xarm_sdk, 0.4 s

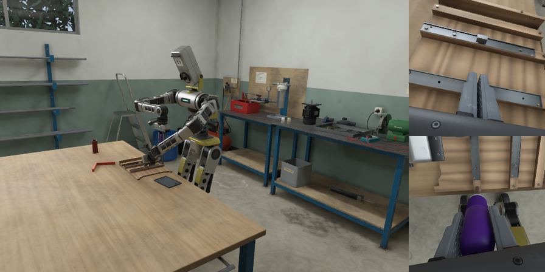R 322 50 184, 2 0 -100, 17 -98 0, 33. L 446 53 49, 0 -79 -61, -100 0 0, 3. Base. Camera 1187 1719 708, -57 -78 -25, -81 58 3
right.set_servo_cartesian([321.8, 50.2, 184.2, 179.9, -0.9, 10.1])
right.set_gripper_position(257)
left.set_servo_cartesian([446.4, 53.5, 49.2, 179.6, -52.1, -89.4])
left.set_gripper_position(23)
base.move(0.0, 0.0, 0.0)

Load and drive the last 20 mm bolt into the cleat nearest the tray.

right.set_servo_cartesian([322.3, 48.8, 188.8, 179.8, -0.8, 10.1])
right.set_gripper_position(183)
left.set_servo_cartesian([446.9, 54.5, 47.0, 179.6, -52.1, -89.3])
left.set_gripper_position(50)
base.move(0.1, 0.0, 0.0)
